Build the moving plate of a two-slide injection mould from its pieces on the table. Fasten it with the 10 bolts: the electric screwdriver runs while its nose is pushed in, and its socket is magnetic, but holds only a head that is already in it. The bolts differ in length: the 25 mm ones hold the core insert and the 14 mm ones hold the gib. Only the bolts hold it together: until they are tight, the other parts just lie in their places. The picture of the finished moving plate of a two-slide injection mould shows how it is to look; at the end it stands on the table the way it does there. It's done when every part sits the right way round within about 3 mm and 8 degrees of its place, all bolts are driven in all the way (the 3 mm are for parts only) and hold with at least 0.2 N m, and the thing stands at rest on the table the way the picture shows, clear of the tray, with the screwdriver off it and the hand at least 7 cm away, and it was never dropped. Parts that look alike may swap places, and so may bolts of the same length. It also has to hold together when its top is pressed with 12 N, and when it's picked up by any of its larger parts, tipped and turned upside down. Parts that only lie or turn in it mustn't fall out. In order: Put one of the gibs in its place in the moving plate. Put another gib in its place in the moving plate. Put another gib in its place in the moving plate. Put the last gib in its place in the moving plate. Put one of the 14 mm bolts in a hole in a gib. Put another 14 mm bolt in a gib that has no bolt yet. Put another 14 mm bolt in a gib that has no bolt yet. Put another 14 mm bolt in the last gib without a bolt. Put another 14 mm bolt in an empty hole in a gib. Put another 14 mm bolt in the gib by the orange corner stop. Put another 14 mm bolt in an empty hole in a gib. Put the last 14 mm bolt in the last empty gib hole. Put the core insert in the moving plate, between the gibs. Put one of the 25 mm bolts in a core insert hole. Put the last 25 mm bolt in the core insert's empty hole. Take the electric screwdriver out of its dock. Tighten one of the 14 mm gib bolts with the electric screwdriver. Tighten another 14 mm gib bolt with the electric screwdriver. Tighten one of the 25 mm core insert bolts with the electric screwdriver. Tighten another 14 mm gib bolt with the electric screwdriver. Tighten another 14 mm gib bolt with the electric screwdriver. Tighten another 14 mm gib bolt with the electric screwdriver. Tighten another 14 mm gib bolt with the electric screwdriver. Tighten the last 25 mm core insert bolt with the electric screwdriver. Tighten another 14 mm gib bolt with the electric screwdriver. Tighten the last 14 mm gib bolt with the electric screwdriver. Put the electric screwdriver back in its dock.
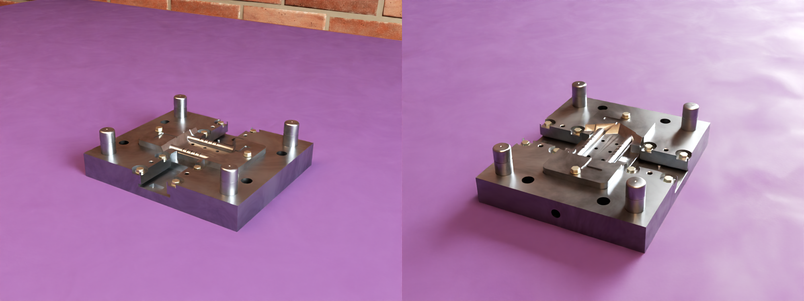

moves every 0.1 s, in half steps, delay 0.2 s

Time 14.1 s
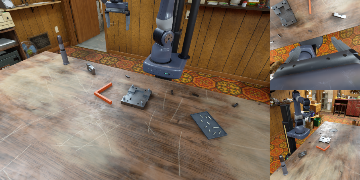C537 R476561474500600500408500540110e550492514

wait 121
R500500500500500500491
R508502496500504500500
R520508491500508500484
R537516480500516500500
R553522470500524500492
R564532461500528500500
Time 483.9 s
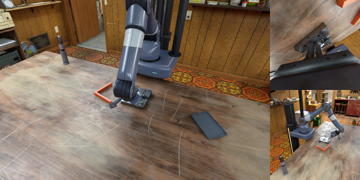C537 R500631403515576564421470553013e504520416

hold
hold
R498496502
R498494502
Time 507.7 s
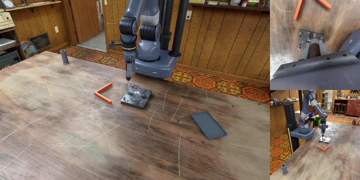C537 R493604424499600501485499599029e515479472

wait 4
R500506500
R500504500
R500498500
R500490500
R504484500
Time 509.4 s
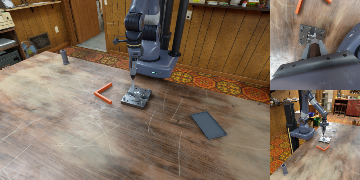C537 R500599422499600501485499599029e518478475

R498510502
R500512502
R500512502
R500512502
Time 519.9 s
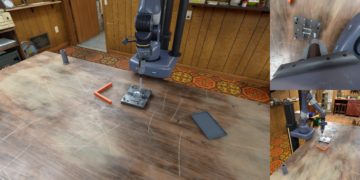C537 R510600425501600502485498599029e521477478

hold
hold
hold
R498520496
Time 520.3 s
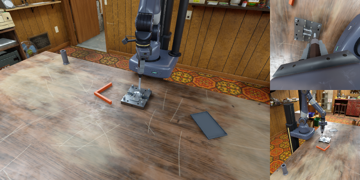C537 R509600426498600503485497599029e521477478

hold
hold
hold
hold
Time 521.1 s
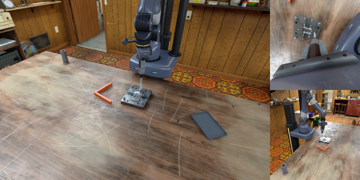C537 R510600425501600501485499599029e521477478

hold
hold
hold
hold
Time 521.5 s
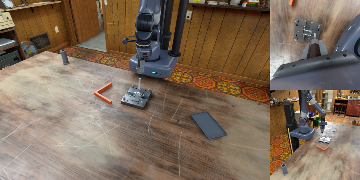C537 R509600426497600503485496599029e521477478

R498514492
hold
hold
hold
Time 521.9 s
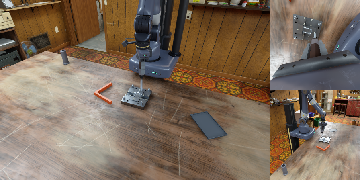C537 R510602425502600501485500599029e520478477

hold
hold
hold
hold
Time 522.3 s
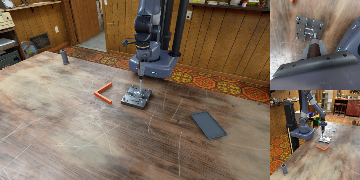C537 R510602424500600498485502599029e521478477

hold
R496504510
R498502510
R498496510
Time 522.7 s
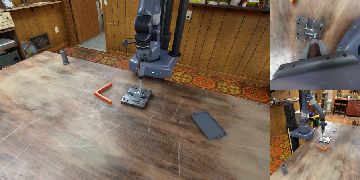C537 R510602424500600498485502599029e521478478

R498490510
R498484510
R499480512
R495482512
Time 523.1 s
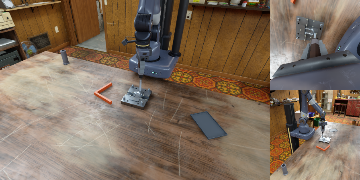C537 R509600424500600497485502599029e521477479

R494488504
R496494502
R498496502
hold
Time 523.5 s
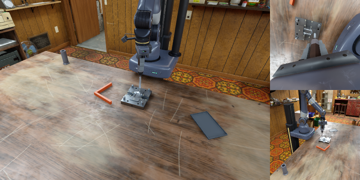C537 R509597426499600501485499599029e521477482

hold
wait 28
R500500500
R502502498
R504506496
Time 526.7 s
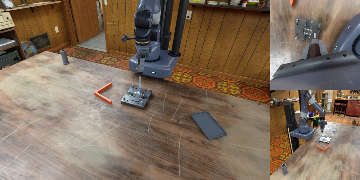C537 R509597426499600501485499599029e522477482

R502508496
R500510498
R500508502
R500508502
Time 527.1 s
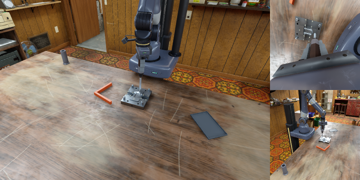C537 R509599425499600501485499599029e521477480

R500512502
hold
R500508504
R500510504
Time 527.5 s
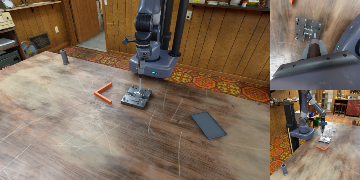C537 R509600425499600500485500599029e521477479

hold
hold
hold
hold
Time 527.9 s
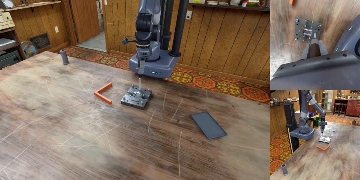C537 R509600425498600501485499599029e521477479

R500510500
hold
hold
R500508502
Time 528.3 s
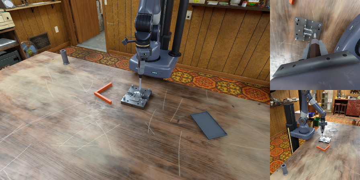C537 R509600425499600501485499599029e521477478

hold
R500510502
hold
hold
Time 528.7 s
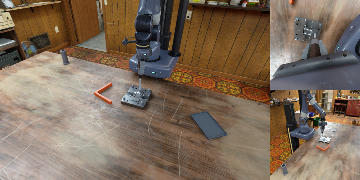C537 R509601425499600501485499599029e521478478

hold
hold
hold
hold
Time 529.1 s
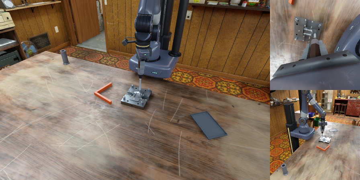C537 R509601425499600501485499599029e521478478

R500508500
hold
hold
hold
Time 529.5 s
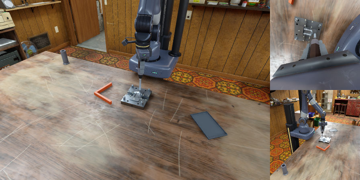C537 R509601425499600501485499599029e521478477

hold
hold
hold
hold
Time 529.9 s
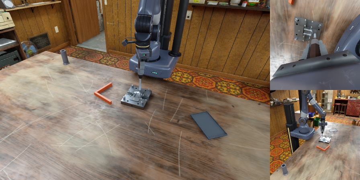C537 R509601425499600501485499599029e521478477

hold
R502506500
hold
R500508502
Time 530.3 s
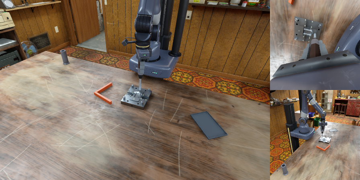C537 R509601425499600501485499599029e521478477

hold
hold
hold
hold
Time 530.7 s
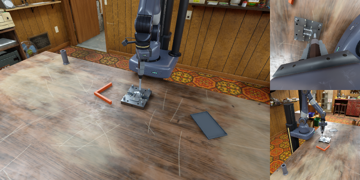C537 R509602425499600501485499599029e521478477

hold
hold
R500506502
hold
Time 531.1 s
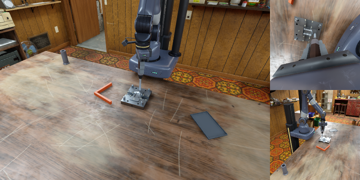C537 R509602425499600501485499599029e521478477

hold
hold
hold
R502508500
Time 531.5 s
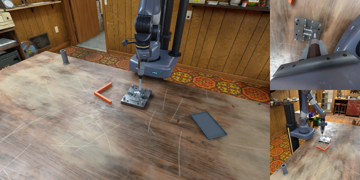C537 R509602425499600501485499599029e521478477

hold
hold
hold
hold
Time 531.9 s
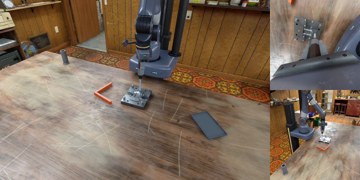C537 R509602425498600501485499599029e521478477

hold
R500506500
hold
hold
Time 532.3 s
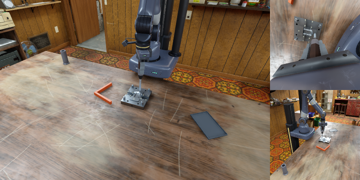C537 R509602425499600501485499599029e521478477

hold
hold
hold
hold
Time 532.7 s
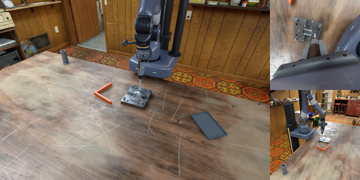C537 R509602425499600501485499599029e520478476

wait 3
R500504500
R500502500
R500498500
R502492500
R504486496
R509480484
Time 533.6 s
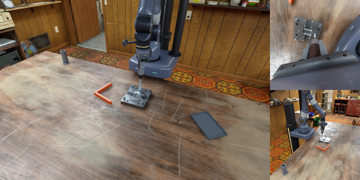C537 R509601425499600501485499599029e521478477

R517478471
R519488467
R517500467
R511508475
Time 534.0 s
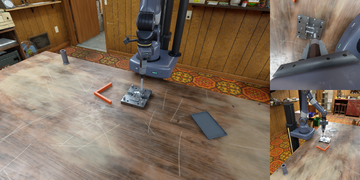C537 R512598421499600501485499599029e521478478

R507512486
R502514494
R500512498
R500510502
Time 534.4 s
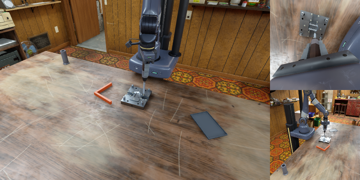C537 R514600416499600501485499599029e521479472

R500510502
R498512502
R498512502
hold
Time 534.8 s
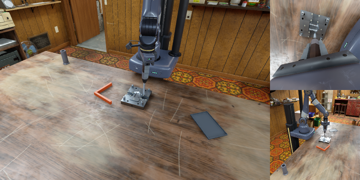C537 R514602416499600500485499599029e521479470

R502508502
hold
R500508502
hold
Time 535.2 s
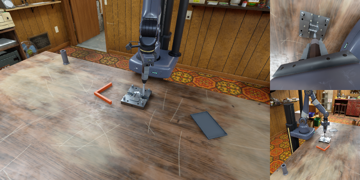C537 R514603416498600501485499599029e521479469

hold
hold
hold
hold
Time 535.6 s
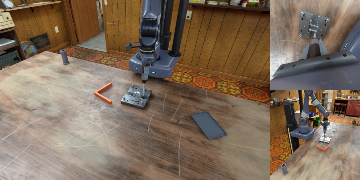C537 R514603416499600501485499599029e521479469

hold
R500508500
hold
hold
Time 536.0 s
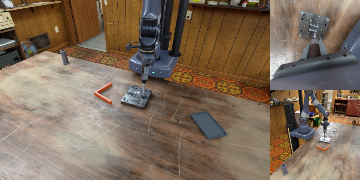C537 R514603416499600501485499599029e521479469

hold
hold
hold
R500508502
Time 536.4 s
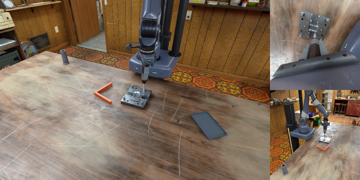C537 R514603416499600501485499599029e521479468

hold
hold
hold
hold
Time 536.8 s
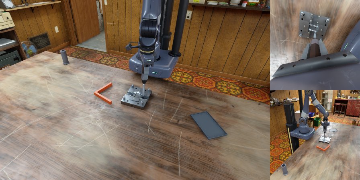C537 R514604416499600501485499599029e521479468

hold
R502508500
hold
hold
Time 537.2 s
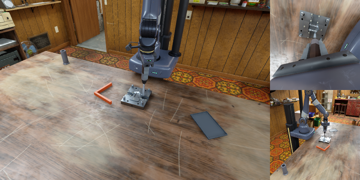C537 R514604416499600501485499599029e521479468

hold
hold
hold
hold
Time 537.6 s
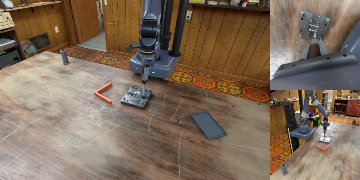C537 R514604416498600501485498599029e521480468

R500508502
hold
hold
hold
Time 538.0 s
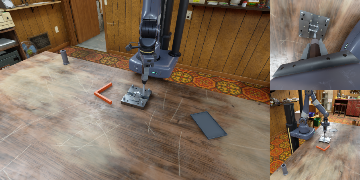C537 R514604416499600501485499599029e521480468

hold
R502508500
hold
hold
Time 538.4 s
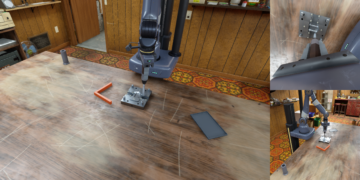C537 R514604416499600501485499599029e521480468

R500508502
hold
hold
hold
